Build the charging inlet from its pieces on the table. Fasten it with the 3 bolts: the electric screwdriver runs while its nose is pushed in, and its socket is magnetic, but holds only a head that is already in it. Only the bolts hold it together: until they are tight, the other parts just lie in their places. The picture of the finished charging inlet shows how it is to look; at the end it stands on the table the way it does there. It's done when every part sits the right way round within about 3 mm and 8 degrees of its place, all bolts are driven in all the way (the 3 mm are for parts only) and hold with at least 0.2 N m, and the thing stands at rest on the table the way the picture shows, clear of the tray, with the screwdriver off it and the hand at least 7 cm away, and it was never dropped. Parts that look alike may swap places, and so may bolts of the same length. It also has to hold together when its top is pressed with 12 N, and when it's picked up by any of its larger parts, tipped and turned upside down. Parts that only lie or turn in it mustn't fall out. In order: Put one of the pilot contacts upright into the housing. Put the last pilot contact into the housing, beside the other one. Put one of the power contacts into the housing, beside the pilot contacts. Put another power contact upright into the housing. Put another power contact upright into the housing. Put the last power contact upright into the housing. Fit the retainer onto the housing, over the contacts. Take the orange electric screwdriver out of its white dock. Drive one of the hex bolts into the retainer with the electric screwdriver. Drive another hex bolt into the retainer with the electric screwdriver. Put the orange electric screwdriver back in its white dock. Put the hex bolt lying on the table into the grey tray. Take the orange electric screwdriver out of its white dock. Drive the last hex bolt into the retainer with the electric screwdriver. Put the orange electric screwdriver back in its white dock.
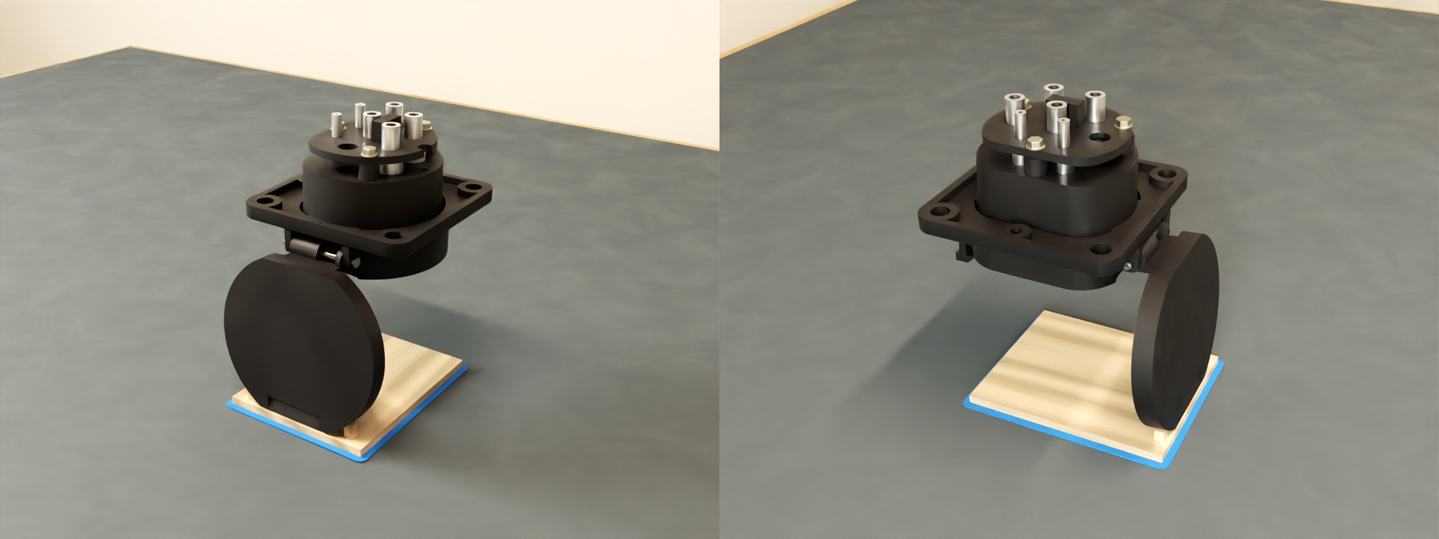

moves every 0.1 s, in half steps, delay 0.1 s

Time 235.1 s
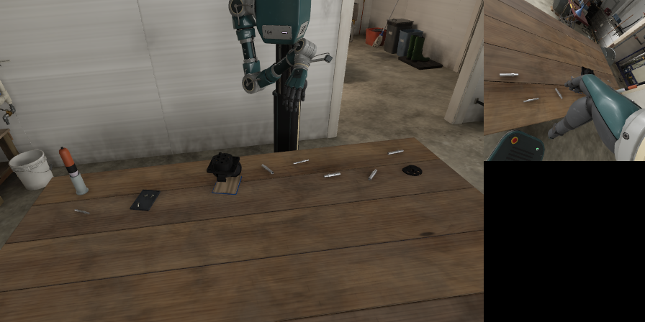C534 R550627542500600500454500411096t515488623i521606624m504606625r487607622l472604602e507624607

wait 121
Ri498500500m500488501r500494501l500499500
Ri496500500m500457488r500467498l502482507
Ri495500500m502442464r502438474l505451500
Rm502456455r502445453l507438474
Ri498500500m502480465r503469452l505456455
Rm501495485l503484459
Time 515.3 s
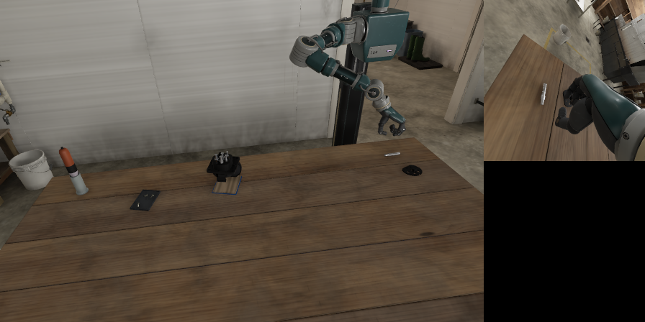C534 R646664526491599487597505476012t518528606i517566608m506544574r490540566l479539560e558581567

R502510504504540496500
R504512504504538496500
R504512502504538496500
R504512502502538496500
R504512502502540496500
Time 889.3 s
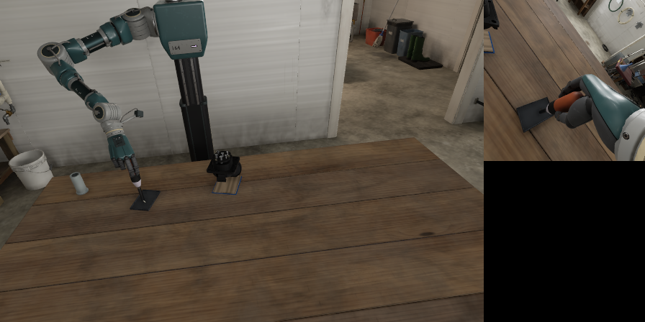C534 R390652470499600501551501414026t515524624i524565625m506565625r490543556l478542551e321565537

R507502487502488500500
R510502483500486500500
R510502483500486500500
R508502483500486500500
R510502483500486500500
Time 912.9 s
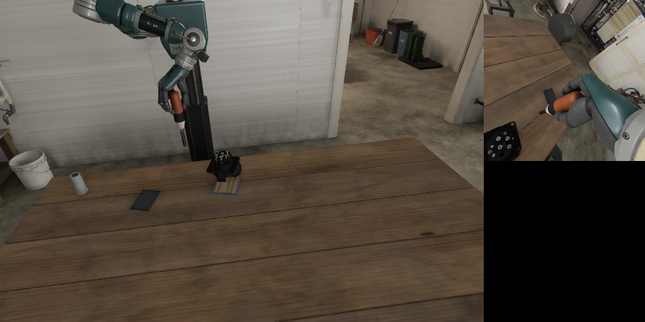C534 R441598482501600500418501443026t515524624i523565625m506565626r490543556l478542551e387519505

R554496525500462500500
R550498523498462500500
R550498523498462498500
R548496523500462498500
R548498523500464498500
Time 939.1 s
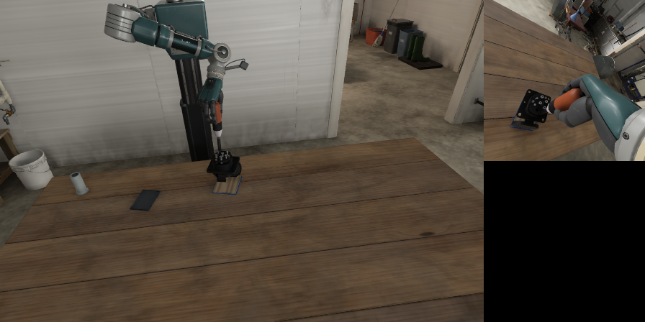C534 R468615494500600500462500407026t518527624i524568625m505566625r490543556l478542551e404534503

hold
hold
Rt499529489
hold
hold
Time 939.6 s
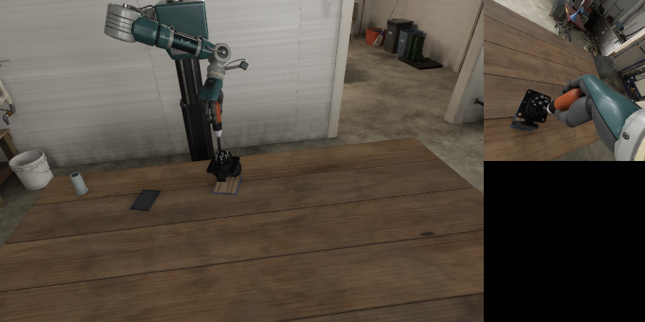C534 R468615494500600500462500407026t516527624i524568625m505567625r490543556l478542551e404534503

hold
hold
hold
Rt500529489
hold
hold
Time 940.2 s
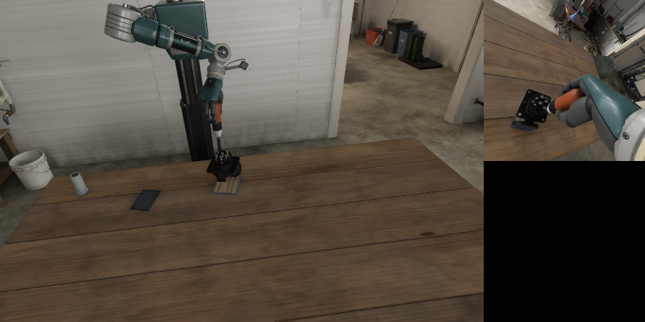C534 R468615494500600500462500407026t515527624i524568625m505567625r490543556l478542551e404534503

hold
hold
hold
hold
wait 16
Ri498482494
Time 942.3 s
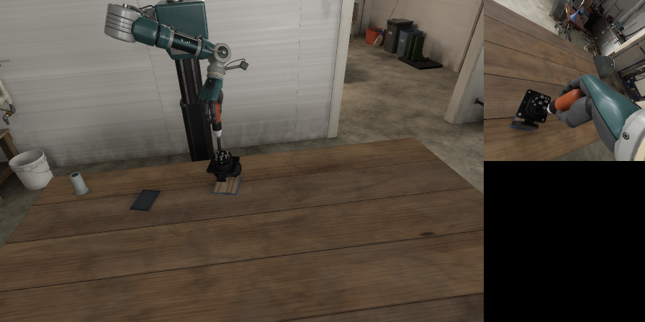C534 R468615494500600500462500407026t514527624i524568625m505567625r490543556l478542551e404534503

Rt502529490
hold
hold
Rt503529489
Ri497484495
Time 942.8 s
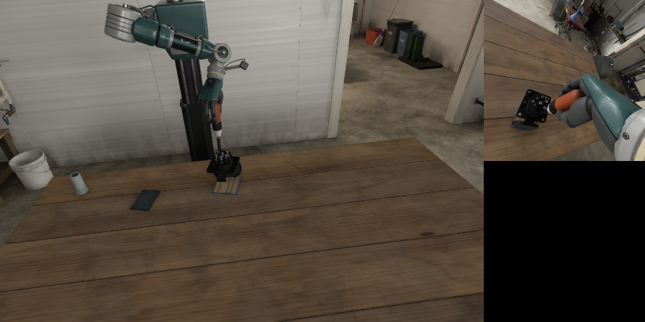C534 R468615494500600500462500407026t513527624i525567625m505567625r490543556l478542551e404534503

Rt504530489
hold
hold
Ri497483495
Rt505529489
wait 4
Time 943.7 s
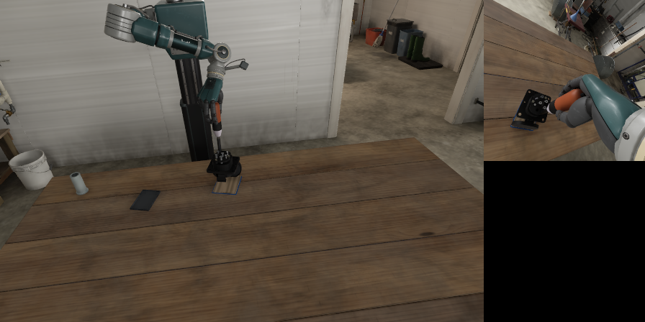C534 R469615494500600500462500407026t514527624i525568625m505567625r490543556l478542551e404534503

hold
hold
Ri496482494
hold
hold
hold
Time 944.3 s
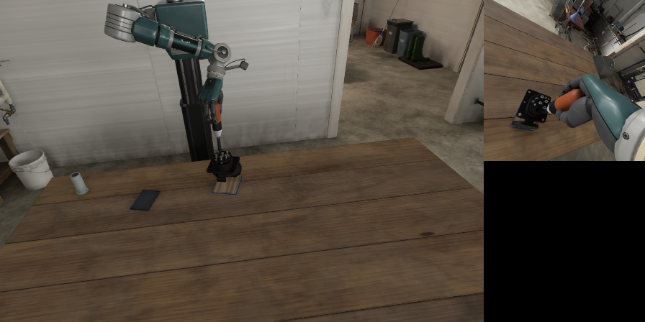C534 R468615494500600500462500407026t515527624i524568625m505567625r490543556l478542551e404534503

R500500502
R500494502
R500486502
R498472502
R492456499
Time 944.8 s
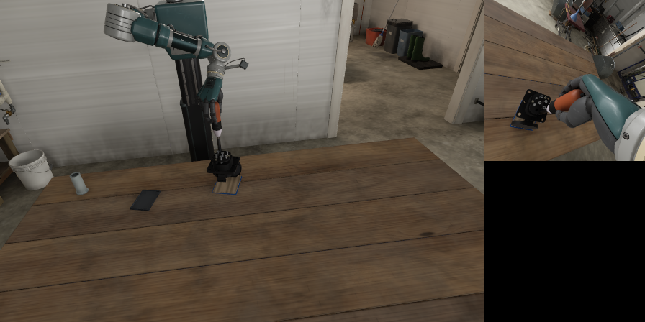C534 R468613493500600500462500407026t515527624i523568625m505567625r490543556l478542551e403533503

R478448498m501487495
R461448490
R439456482e434466501
R422468478t502530489
R408480477
